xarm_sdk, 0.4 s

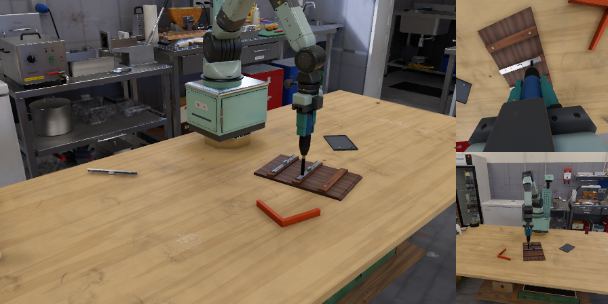R 433 -54 180, 1 0 -100, 8 -100 0, 36. Camera 1220 -1065 647, -69 60 -40, 66 75 0
arm.set_servo_cartesian([432.8, -53.7, 179.8, -179.8, -0.6, 4.7])
arm.set_gripper_position(323)

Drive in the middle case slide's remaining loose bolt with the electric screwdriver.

arm.set_servo_cartesian([432.5, -54.0, 180.5, -179.9, -0.3, 4.7])
arm.set_gripper_position(0)
